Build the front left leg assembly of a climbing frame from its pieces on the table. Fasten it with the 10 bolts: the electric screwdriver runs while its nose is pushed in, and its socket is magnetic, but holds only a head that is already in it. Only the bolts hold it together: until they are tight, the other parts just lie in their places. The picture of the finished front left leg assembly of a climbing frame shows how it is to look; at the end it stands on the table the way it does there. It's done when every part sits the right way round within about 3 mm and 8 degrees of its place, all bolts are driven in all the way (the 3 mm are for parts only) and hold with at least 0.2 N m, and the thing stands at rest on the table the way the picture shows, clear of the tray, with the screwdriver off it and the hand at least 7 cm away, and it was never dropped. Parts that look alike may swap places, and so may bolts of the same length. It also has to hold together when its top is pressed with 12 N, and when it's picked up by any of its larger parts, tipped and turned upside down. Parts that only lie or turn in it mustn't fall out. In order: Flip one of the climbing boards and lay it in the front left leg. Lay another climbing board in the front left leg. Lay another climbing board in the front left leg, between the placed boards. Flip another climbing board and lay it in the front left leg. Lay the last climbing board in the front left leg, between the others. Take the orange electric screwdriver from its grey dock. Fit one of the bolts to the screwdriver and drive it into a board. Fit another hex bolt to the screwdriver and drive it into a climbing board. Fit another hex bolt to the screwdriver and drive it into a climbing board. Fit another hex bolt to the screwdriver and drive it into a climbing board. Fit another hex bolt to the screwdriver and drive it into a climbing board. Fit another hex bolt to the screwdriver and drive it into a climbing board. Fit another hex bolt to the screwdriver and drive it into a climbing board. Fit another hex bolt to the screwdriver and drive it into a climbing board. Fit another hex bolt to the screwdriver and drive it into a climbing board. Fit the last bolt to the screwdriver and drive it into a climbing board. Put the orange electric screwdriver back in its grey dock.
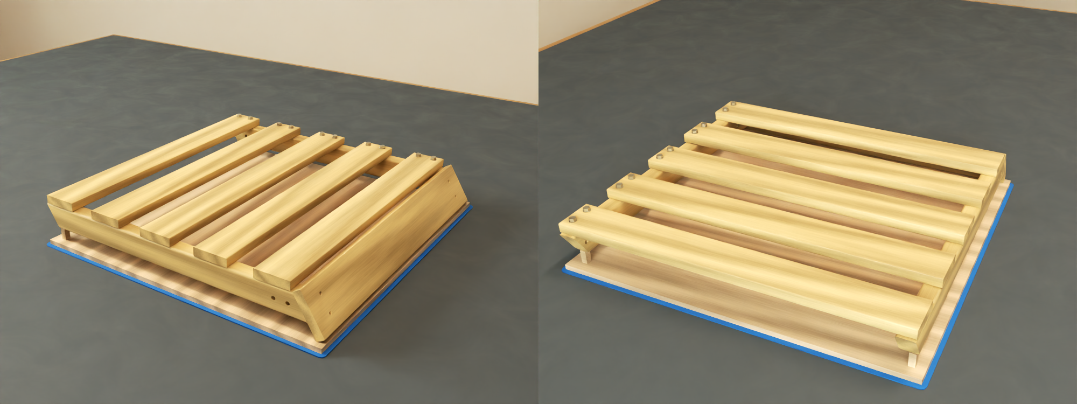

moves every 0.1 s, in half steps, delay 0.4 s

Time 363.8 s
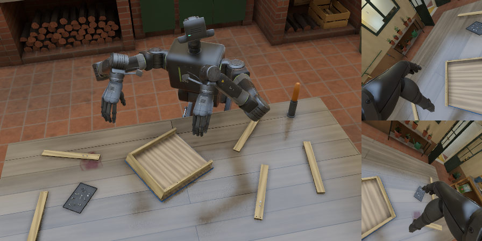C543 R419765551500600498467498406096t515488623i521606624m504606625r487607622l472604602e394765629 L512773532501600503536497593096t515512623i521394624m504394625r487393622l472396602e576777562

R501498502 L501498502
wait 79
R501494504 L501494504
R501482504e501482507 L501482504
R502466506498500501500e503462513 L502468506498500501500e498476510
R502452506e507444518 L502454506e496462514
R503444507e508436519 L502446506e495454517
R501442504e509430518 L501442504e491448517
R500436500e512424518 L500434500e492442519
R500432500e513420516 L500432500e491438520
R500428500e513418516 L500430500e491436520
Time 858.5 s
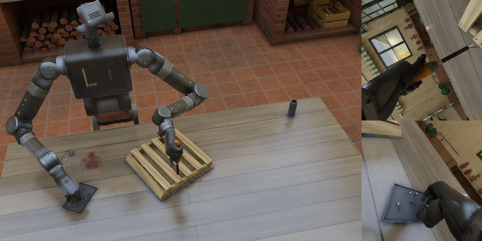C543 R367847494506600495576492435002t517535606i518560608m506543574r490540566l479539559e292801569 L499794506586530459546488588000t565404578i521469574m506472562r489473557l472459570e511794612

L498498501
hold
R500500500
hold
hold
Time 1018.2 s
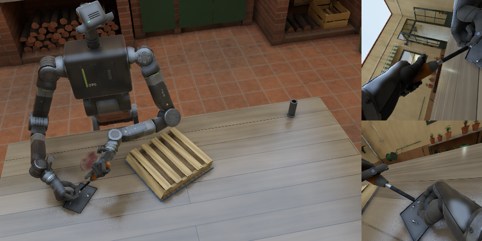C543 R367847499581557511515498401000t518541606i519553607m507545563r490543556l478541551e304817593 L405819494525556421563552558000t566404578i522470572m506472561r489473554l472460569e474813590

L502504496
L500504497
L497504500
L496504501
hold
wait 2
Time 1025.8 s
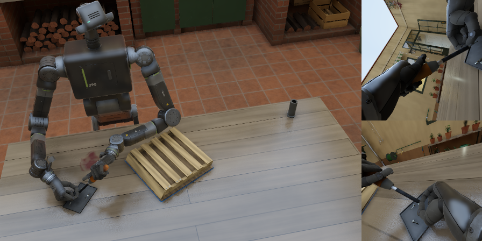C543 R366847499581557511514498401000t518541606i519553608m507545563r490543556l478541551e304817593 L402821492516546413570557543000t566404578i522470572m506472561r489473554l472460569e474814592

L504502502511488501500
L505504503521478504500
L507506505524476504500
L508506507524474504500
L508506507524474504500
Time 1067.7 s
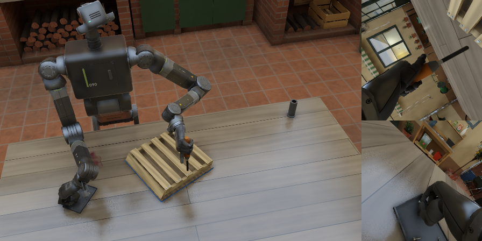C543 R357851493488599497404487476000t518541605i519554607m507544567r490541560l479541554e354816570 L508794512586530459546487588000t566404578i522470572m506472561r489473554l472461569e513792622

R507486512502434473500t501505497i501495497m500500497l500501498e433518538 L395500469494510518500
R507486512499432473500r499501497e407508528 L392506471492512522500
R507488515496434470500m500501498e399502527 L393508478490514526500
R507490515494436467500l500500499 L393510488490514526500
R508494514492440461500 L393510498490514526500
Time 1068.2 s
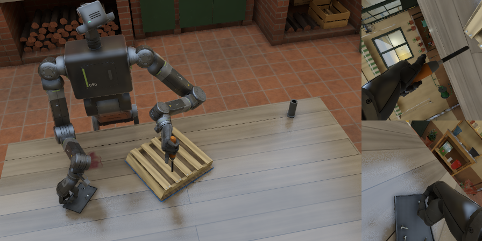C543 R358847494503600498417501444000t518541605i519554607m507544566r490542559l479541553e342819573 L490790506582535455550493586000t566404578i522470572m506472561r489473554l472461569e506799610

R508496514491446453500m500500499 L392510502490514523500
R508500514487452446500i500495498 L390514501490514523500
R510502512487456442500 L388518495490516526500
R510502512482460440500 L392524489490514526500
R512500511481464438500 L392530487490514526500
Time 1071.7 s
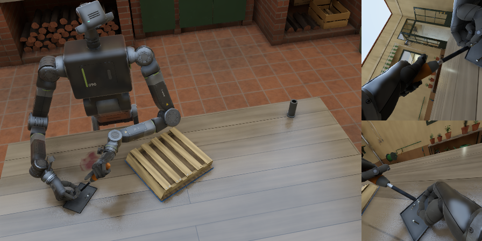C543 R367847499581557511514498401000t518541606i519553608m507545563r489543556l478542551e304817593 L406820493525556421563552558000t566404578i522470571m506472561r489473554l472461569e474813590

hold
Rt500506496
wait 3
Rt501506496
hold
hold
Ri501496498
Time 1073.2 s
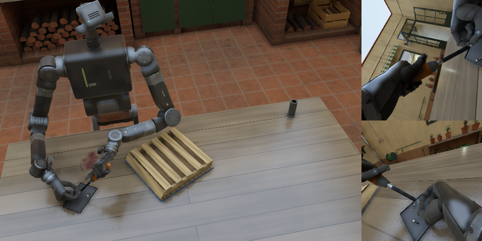C543 R367847499581557511514498401000t518541606i519553608m507545563r489543556l478542551e304817593 L406820493525556421563552558000t566404578i522470571m506472561r489473554l472461569e474813590

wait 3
L500498500
L498500501
L497502503
L497502503
hold
L500498500
hold
hold
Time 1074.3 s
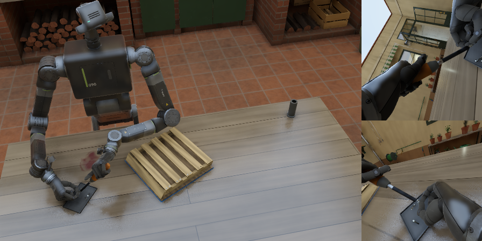C543 R367847499581557511514498401000t518541606i519553608m507545563r489543556l478542551e304817593 L405821493525556421563552558000t566404578i522470571m506472561r489473554l472461569e473813590

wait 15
L498500501
L496500501
hold
L501500502
hold
L503502500
L502500499
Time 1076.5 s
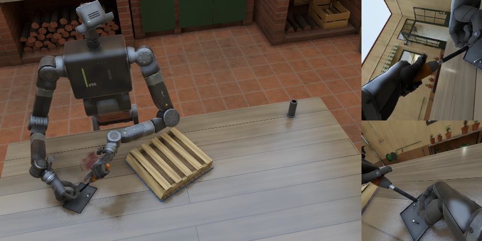C543 R367847499581557511514498401000t518541606i519553608m507545563r489543556l478542551e304817593 L404821493525556421563552558000t566404578i522470571m506472561r489473554l472461569e473813590

L500498497
L499494498
hold
L498496504
L501498504
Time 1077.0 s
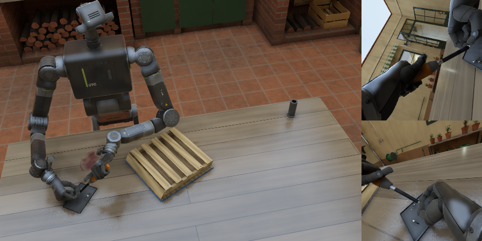C543 R367847499581557511514498401000t518541606i519553608m507545563r489543556l478542551e304817593 L404822493526556421563552558000t566404578i522470571m506472561r489473554l472461569e472814590

L504500505
hold
L504500499
hold
L499496498
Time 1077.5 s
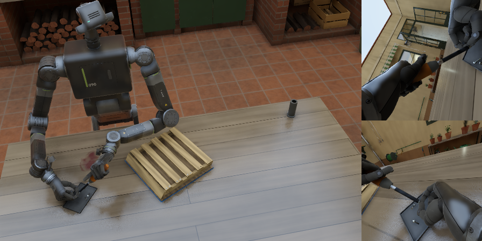C543 R367847499581557511514498401000t518541606i519553608m507545563r489543556l478542551e304817593 L404821493525556421563552558000t566404578i522470571m506472561r489473554l472461569e472814590

hold
L498496501
L501498504
hold
hold
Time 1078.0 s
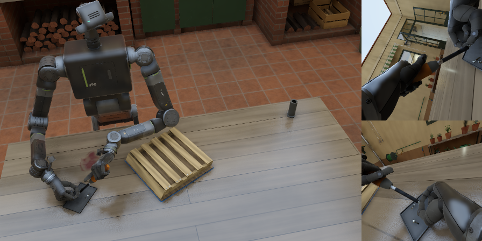C543 R367847499581557511514498401000t518541606i519553608m507545563r489543556l478542551e304817593 L404822493525556421563552558000t566404578i522470571m506472561r489473554l472461569e472814590

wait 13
Rt501507495
hold
hold
hold
hold
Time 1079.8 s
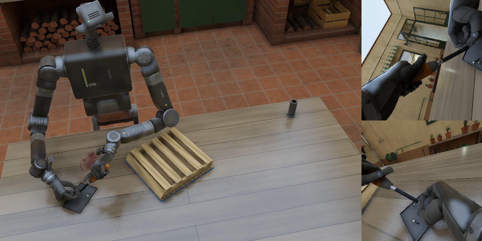C543 R367847499581557511514498401000t518541606i519553608m507545563r489543556l478542551e304817593 L404822493525556421563552558000t566404578i522470571m506472561r489473554l472461569e472814590

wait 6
L500500500
L499498498493508501500
L495494497486516498500
L495492497480520498500
L495492497480520498500
L495494497480520498500
Ri500497499 L492494496480522498500
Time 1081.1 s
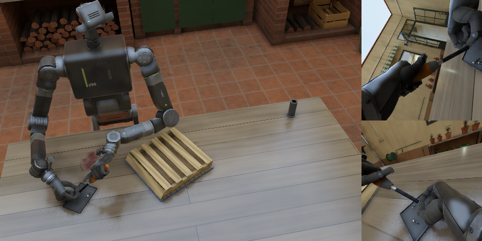C543 R367847499581557511514498401000t518541606i519553608m507545563r489543556l478542551e304817593 L403822493524555420564553556000t566404578i522470571m506472561r489473554l472461569e472814591

L493494498480522498500
L496494498482518497500
L500496500496504501500
L504502502512488503500
L507504505522478505500
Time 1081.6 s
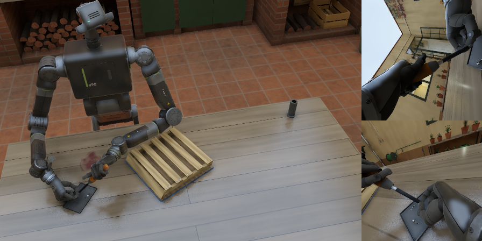C543 R366847499581557511514498401000t518541606i519553608m507545563r489543556l478542551e304817593 L400819491510539408574559533000t566404578i522470571m506472561r489473554l472461569e476813593

L507506505524476504500
L508506507525474503500
L506506508527474504500
Ri501496498 L506506508525474506500
L506506508525476506500
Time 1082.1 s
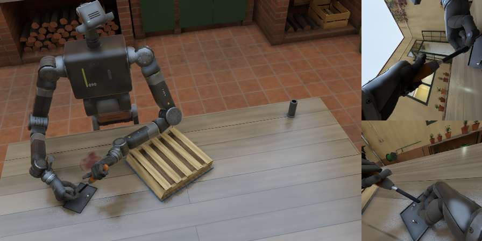C543 R367847499581557511514498401000t518541606i519554608m507545563r489543556l478542551e304817593 L400820491510539409573559533000t566404578i522470571m506472561r489473554l472461569e475814594

Rt502506496 L506504508525476503500
L505504509525474503500
L505504509524474504500
L506504511525474506500
L506504511527474504500
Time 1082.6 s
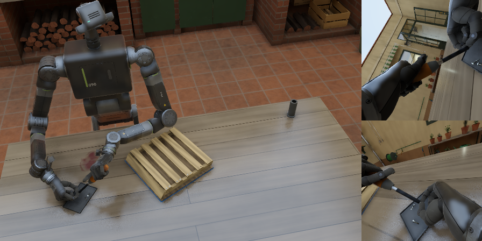C543 R366847499581557511514498401000t517541605i519554608m507545563r489543556l478542551e304817593 L403823493526558423561552560000t566404578i522470571m506472561r489473554l472461569e468816593

L504502512525474503500
L503502510524476504500
L503502510524476504500
L502502509517482502500
hold
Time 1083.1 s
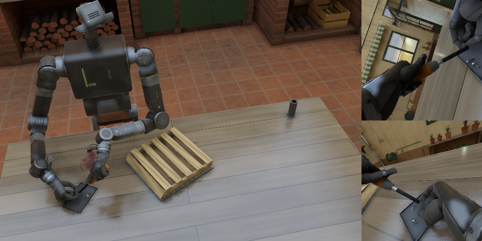C543 R366847499581557511514498401000t518541605i519554608m507545563r489543556l478542551e304817593 L405825496539574444544538581000t566404578i522470571m506472561r489473554l472461569e458817591

hold
hold
hold
hold
L500498500
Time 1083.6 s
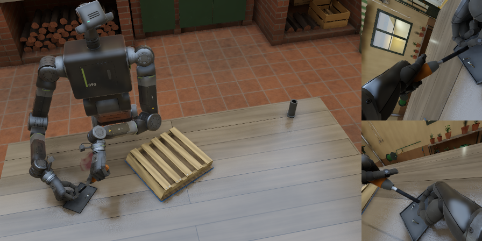C543 R366847499581557511514498401000t518542605i519554608m507545563r489543556l478542551e304817593 L406827499545582463530525592000t566404578i522470571m506472561r489473554l472461569e449817589

hold
hold
hold
Rt502505497
Ri501495497
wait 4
L501498502500500500500
hold
hold
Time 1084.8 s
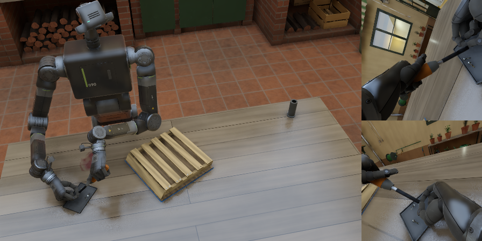C543 R366847499581557511514498401000t518542605i519554608m507545563r489543556l478542551e304817593 L406827499544582463530525592000t566404578i522470571m506472561r489473554l472461569e449817589

L500498500
hold
hold
hold
Rt502505498
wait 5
Ri500494496
hold
hold
L501496502
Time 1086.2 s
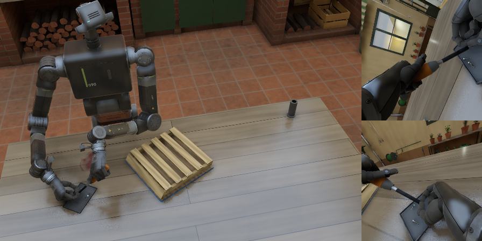C543 R366847499581557511514498401000t518542605i519554608m507545563r489543556l478542551e304817593 L406827499544582463530525592000t566404578i522470571m506472561r489473554l472461569e449817589

Ri501495497
Rt502504498i501496498
Rt500501499i500499499 L503496500
Rt500499500i500501500 L506494501
Rt500498500i500502500 L512488503
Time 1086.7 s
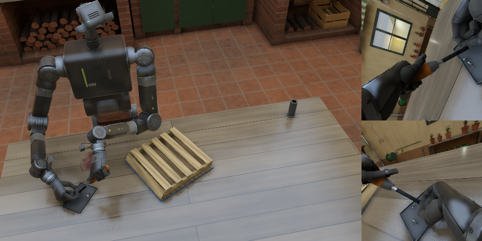C543 R367847499581557511514498401000t518541606i519554608m507545562r489543556l478542551e304817593 L406827499544582463530525592000t566404578i522470571m506472561r489473554l472461569e449817589

Rt500498500i500503500 L522478505
Rt500497500i500503500m500500501 L537462511502500496500
Rt500496500i499504500m500499505r500500503l501498503 L554448516502498490500
Rt500496500m500498507r500497506l501498506 L571440518503496485500
Rm500498508r500499504 L579438519505496481500
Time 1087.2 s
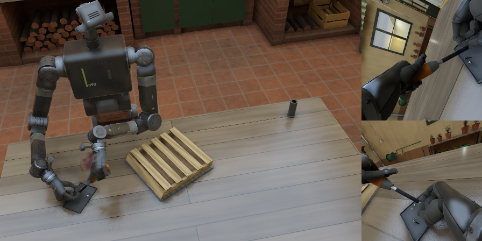C543 R367847499581557511514498401000t518540606i519555608m507545562r489543556l478542551e304817593 L407826499545582463530525592000t566404578i522470571m506472561r489473554l472461569e450817589

R501500502498500504500m500500503r501498504l500500502 L587434520507496479500e549484481
R500498503498500510500t500499501m500500502r501499503l500500502 L591436517507496479500
R499496508494498525500m500500502r500499503 L597444512505496478500
R501494514491498540500l500499502 L603456507505496478500
R503494520488496556500m500500502r500500502l500500502 L608468501507494479500
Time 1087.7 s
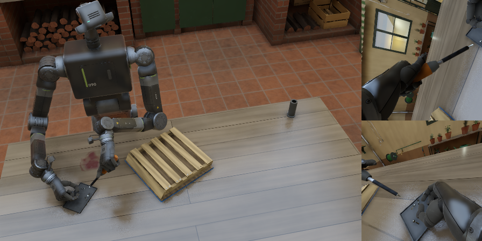C543 R367847499581557511514498401001t518535606i518560608m507543569r490541561l479539556e304817593 L422813503554577466531520593000t566404578i522470571m506472561r489473554l472461569e457816588

R502494522486496565500m500501502 L613474497507494479500
R500496523484494569500 L614476498507496479500e577470513
R500500526485492571500 L615476500507496479500
R501504527486490565500 L612478502505496481500
R500506526488490556500 L610482507504496479500
